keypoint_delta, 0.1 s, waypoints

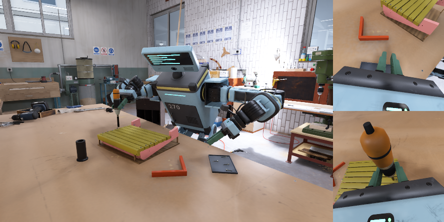R -270 200 1007, -41 56 -72, -87 0 50, 35. L 187 301 757, -76 64 9, 18 7 98, 13. Base. Camera 1153, 0 22 98, 100 0 0

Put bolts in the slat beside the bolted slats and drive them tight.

R500499501471500516530500481 L532539492479475497483478496 B499500500
